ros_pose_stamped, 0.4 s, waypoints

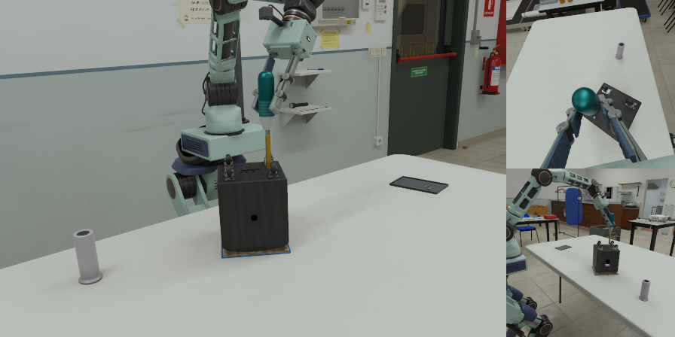R 620 -250 1091, 14 -56 -82, -97 -26 1, 35. Base. Camera 1351 -810 1216, -79 55 -28, 59 81 -5
pose: {position: {x: 0.6205, y: -0.2499, z: 1.0913}, orientation: {x: 0.757, y: -0.580, z: 0.237, w: 0.186}}
gripper: {position: 0.0346}
base: {forward: 0.0000, left: 0.0000, turn_left: 0.000}

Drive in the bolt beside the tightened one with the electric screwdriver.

pose: {position: {x: 0.6194, y: -0.2491, z: 1.0876}, orientation: {x: 0.757, y: -0.582, z: 0.235, w: 0.181}}
gripper: {position: 0.0250}
base: {forward: -0.0001, left: -0.0005, turn_left: 0.000}
